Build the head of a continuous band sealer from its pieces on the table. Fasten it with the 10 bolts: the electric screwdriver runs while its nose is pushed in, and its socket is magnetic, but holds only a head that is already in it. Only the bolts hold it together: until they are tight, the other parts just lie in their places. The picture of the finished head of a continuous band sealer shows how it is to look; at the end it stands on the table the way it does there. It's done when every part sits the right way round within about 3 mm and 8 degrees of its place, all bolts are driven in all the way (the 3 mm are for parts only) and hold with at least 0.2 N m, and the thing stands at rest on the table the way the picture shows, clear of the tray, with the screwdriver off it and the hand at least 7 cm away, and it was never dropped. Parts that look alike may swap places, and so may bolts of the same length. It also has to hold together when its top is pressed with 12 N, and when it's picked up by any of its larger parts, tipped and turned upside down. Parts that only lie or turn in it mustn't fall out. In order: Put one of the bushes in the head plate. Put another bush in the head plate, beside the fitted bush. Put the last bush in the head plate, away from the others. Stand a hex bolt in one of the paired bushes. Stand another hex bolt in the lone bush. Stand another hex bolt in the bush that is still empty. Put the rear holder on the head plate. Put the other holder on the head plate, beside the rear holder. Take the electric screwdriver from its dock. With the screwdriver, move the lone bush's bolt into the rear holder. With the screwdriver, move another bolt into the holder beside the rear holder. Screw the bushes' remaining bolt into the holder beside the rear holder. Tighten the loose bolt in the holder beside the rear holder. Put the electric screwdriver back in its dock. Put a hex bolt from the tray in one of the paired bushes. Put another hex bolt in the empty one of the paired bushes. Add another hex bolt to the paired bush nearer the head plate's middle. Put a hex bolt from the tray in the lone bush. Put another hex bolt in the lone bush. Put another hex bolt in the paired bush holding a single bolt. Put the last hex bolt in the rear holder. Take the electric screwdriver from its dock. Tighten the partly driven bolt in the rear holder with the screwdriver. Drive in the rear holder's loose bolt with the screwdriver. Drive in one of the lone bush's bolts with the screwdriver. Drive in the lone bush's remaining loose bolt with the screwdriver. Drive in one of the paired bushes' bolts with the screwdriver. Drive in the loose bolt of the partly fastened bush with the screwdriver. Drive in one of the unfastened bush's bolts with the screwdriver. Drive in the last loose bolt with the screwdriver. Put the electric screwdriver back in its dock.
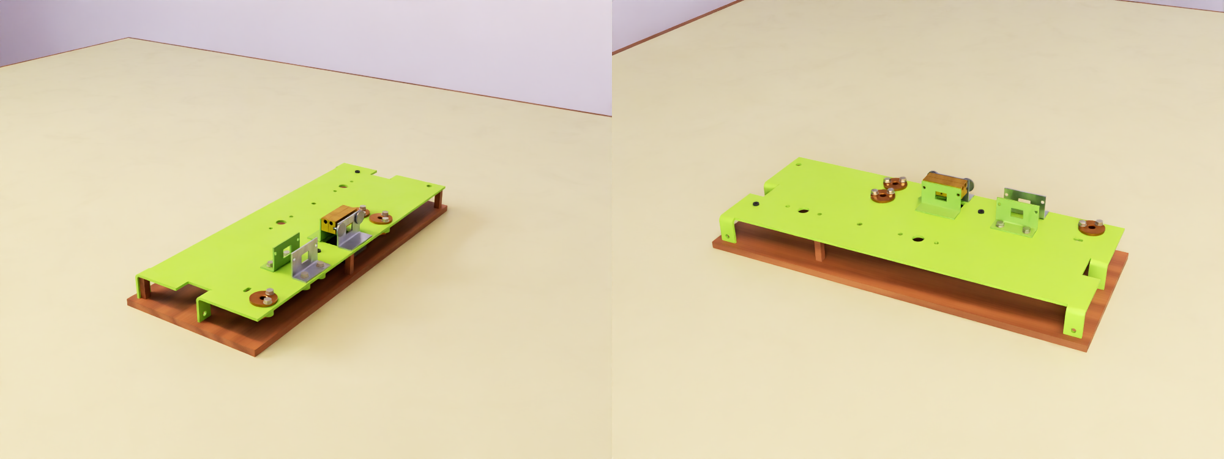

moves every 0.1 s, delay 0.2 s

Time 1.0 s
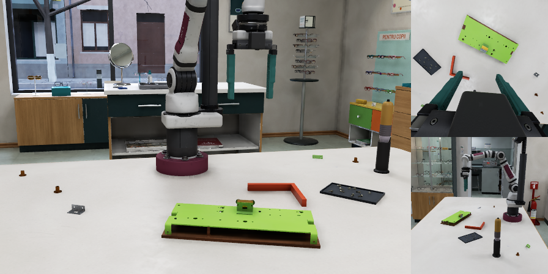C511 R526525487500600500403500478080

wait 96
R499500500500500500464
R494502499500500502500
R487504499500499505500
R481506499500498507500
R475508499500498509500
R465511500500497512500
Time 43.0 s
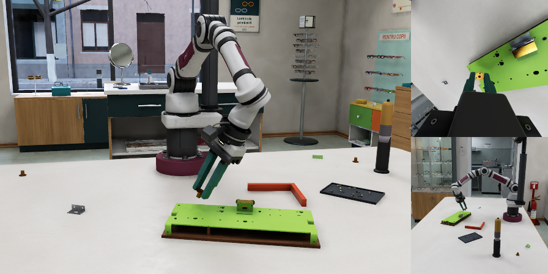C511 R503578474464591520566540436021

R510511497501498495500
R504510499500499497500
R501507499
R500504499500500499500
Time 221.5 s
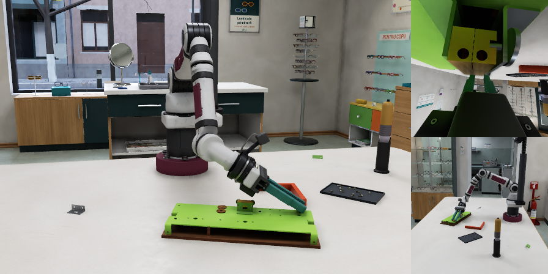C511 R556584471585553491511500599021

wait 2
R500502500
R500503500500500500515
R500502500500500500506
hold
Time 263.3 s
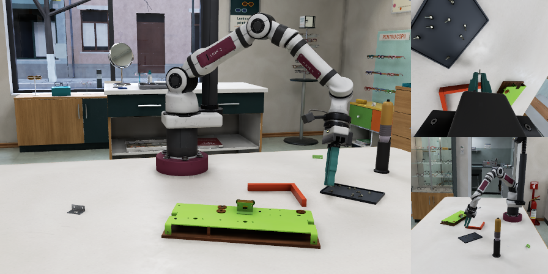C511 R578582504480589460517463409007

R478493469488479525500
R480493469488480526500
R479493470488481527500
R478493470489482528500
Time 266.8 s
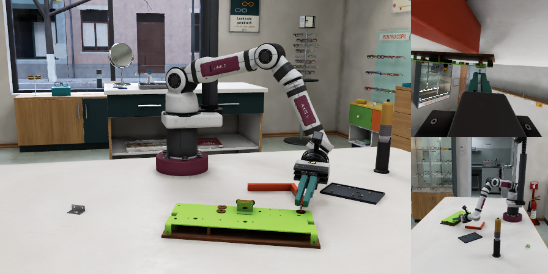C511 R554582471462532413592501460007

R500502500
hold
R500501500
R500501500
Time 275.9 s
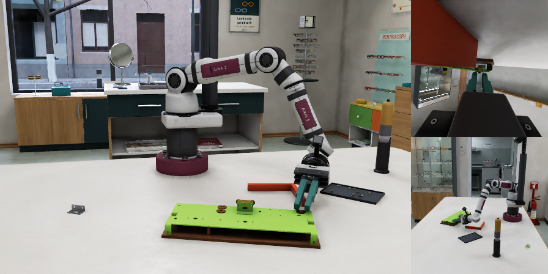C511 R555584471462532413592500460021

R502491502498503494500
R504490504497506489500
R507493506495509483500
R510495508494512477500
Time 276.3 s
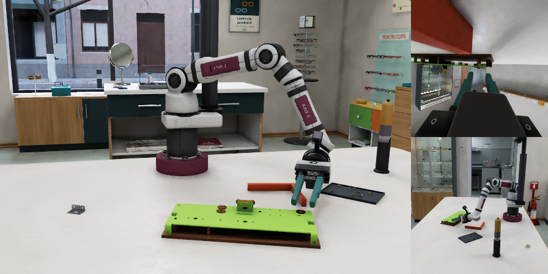C511 R556581471462533414590494458030

R511497510493514473500
R512498511493516472500
R513498511493517472500
R514498510493517472500
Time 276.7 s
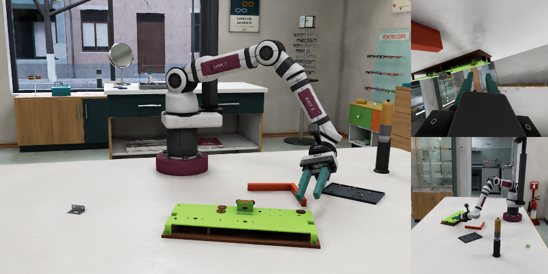C511 R560579475459539417574461445030

R515498510493517472500
R514499511494518472500
R513499511494518473500
R513499511494519473500
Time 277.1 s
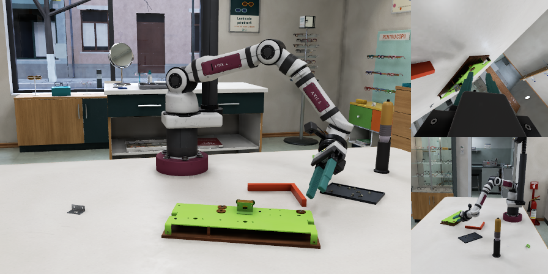C511 R566578480457548423536432437030

R514499510495520473500
R515499511495520474500
R514499511495520475500
R514499512496521475500
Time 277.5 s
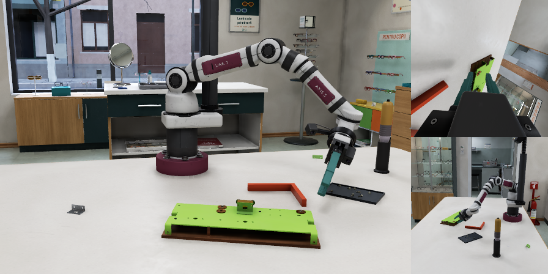C511 R571578484457559431489421440030

R514500511497522475500
R514501512497523475500
R514502512497524476500
R514502513498524477500
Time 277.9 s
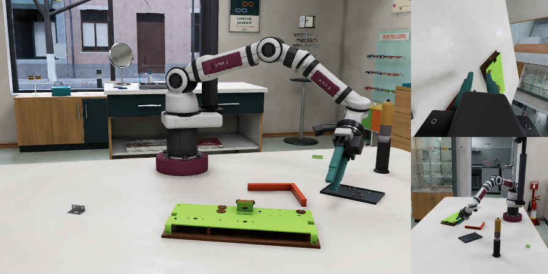C511 R577577489460570440445430455030

R514502514499524478500
R515501514499525478500
R516501514500526479500
R516502513500527480500
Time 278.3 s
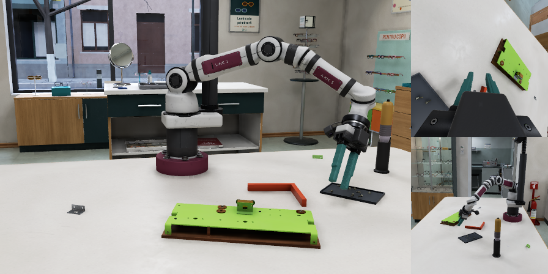C511 R583578495465580451414452483030

R515503514501528480500
R515503514502528481500
R516503514503528482500
R517504514503529483500
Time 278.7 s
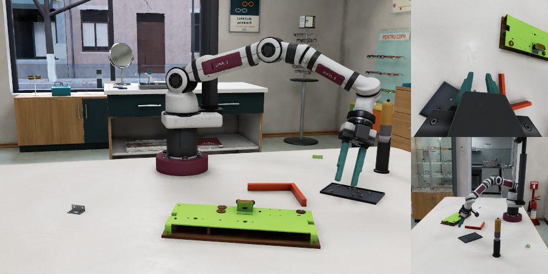C511 R590579501473589463404479520030

R518503514504529484500
R518502514505529485500
R517502514506530486500
R515503514507530488500
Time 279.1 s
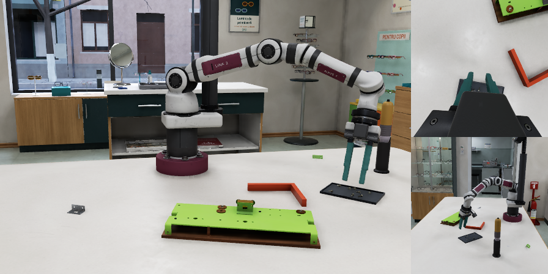C511 R597580507482596477418499558030

R515503514507530489500
R514504513507526490500
R511505510506520493500
R508506507504515495500
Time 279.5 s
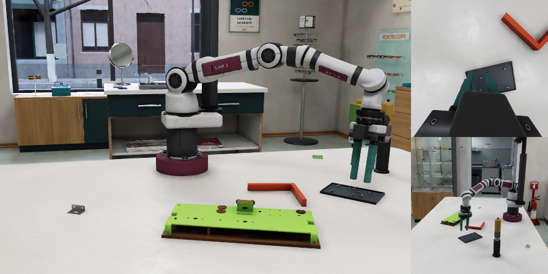C511 R603581513492599491451503587030

R505507505503510497500
R503508503502506498500
R503508502501503499500
R502506501501502499500
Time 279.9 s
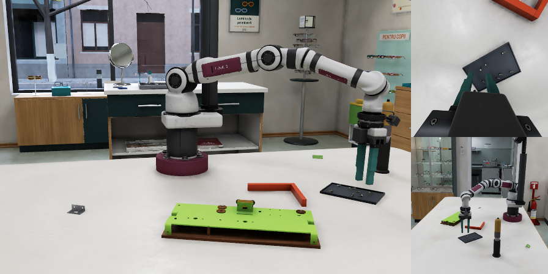C511 R606584516497600498469501595030

R501503501
hold
hold
hold
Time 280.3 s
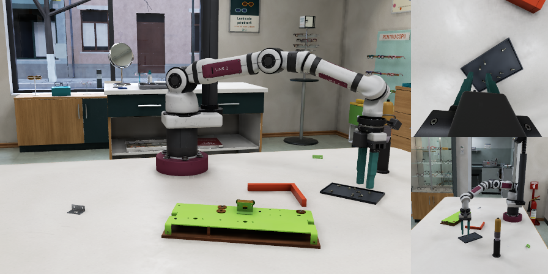C511 R607586516498600499472500596030

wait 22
R500501500500500500484
R500504500500501500500
R500507499500502500500
R499509499500503500500
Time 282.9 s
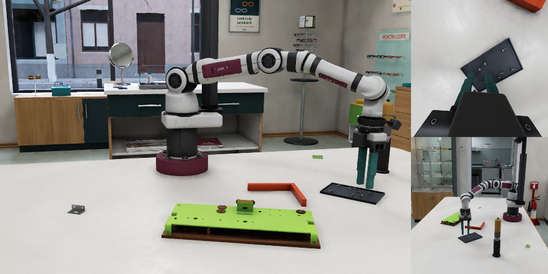C511 R607586516498600499472500596020

R499510499
R499510499500502500500
R500508499
R500506500
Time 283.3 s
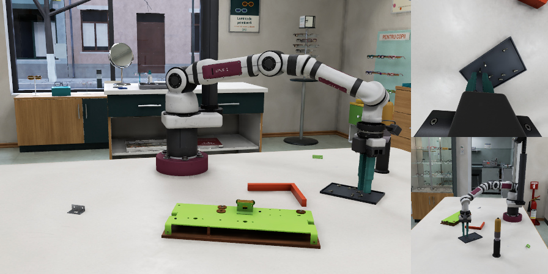C511 R606591516498600500475500597014

R500505501
R500504501
R500503501
R500502500
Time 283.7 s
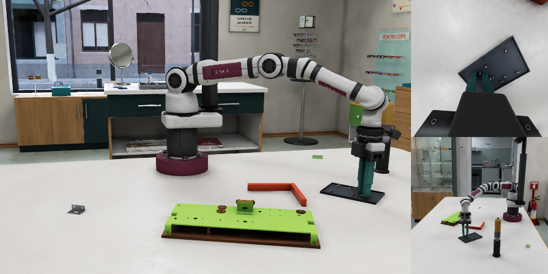C511 R606593516498600499476500597014

R500502500
hold
R499501500500500500487
hold
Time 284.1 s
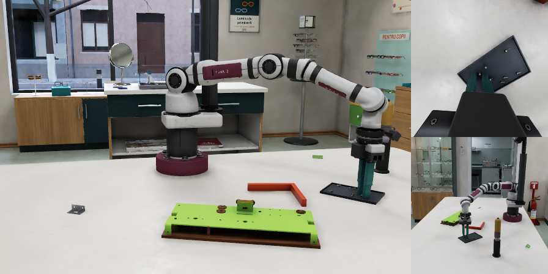C511 R606593516498600499476500597013

hold
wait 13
R499500500
R499498499
R499496499499499501500
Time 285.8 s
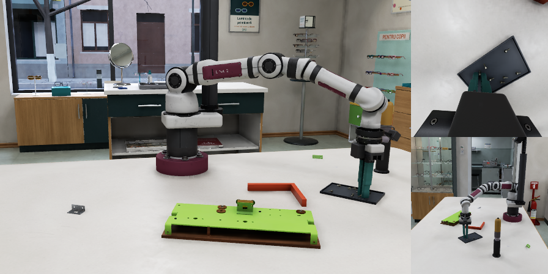C511 R606593516498600500476500597007

R498493499499498501500
R496490498498496502500
R493488495497493503500
R487487491495487506500
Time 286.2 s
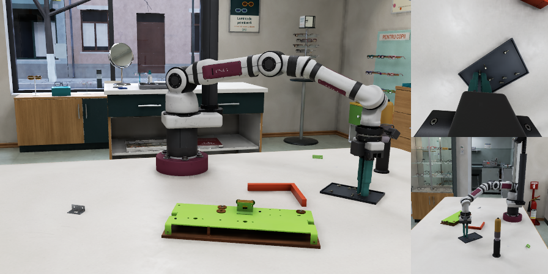C511 R605591515497600498473501596007

R480486486493481510500
R473486482492476513500
R470486481492473516500
R468487482493472518500
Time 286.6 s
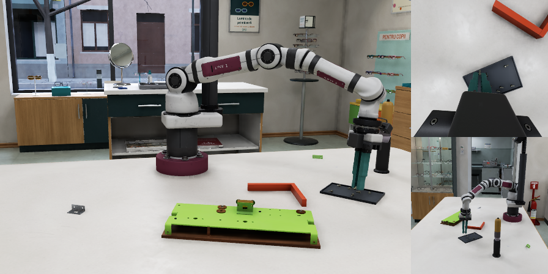C511 R598585510487598487449505586007

R468488483494472519500
R469490484495472520500
R469491484495473521500
R469491484497474522500
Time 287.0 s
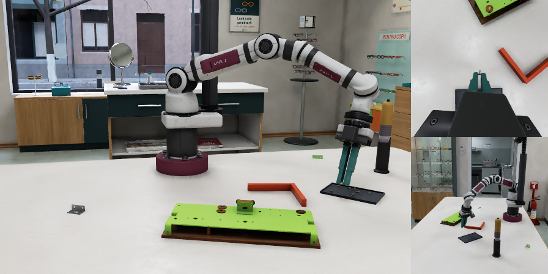C511 R586581503474593473422497563007

R469490484498474523500
R471491485499475524500
R473492485500476525500
R473493486501476526500
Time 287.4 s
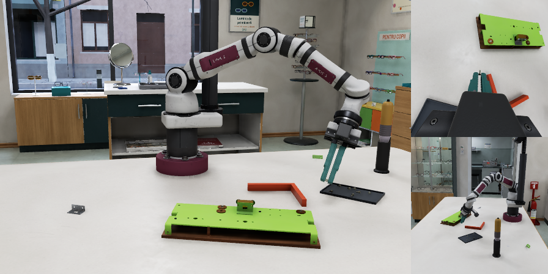C511 R573577496460580455409469526007

R472493486502477526500
R473494487503478526500
R474495488504479527500
R475496489504480528500
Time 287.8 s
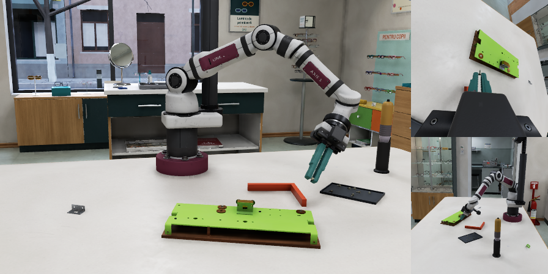C511 R563574491451567444419441499007

R475496489505480528500
R474496490506481528500
R473496490507482528500
R474497490507483528500
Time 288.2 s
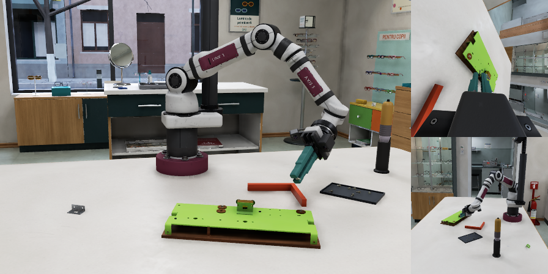C511 R551572485447549431457414472007

R475498490508484528500
R475498490509484529500
R475498490509484529500
R476497491509485528500
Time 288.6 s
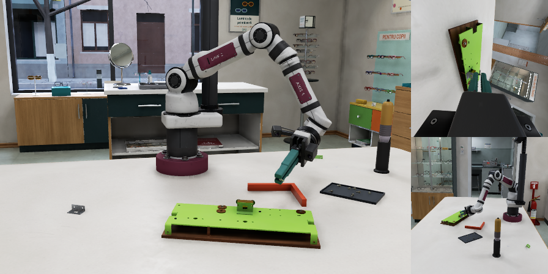C511 R540571481447536423502410456007

R477498492510486528500
R476500492511487529500
R475502491511487529500
R475503490512487528500
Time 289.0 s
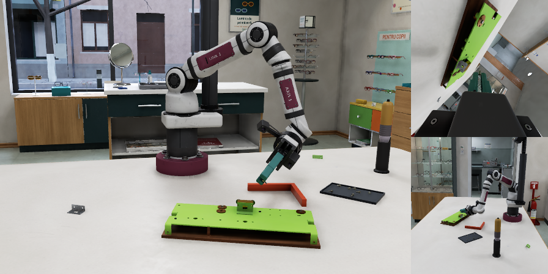C511 R531571477451527417547428449007

R475504490513487528500
R474506491513487528500
R474508493512488527500
R477508495511490522500
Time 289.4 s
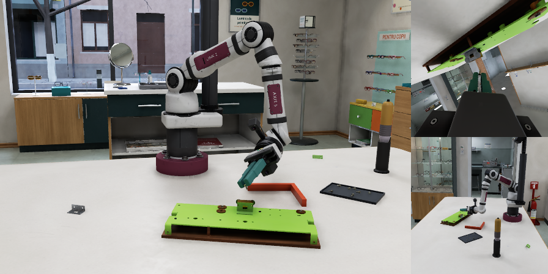C511 R521572474457524413576458450007

R482508496509493517500
R488510496506495513500
R491512497505496509500
R495512498503497505500
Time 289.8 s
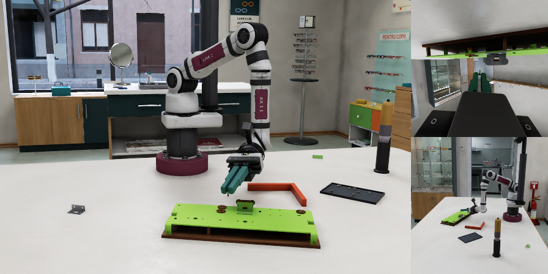C511 R512576471461524411591493458007

R497510500502499503500
R498507500
R498505500501500501500
R499504500
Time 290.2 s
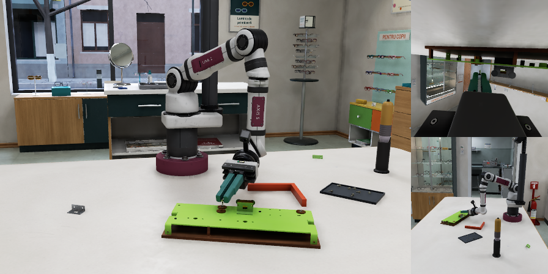C511 R510580471462525411592499460007

R500503501
R500502501
R499502500
hold
